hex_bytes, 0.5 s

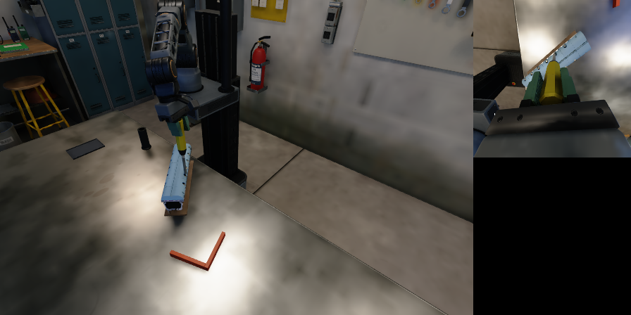R -176 419 675, 18 98 -10, -45 -1 -89, 30. Base. Camera 1476, 1 62 79, 100 -2 0

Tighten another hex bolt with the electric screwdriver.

71C6677C1800800800D74800800800
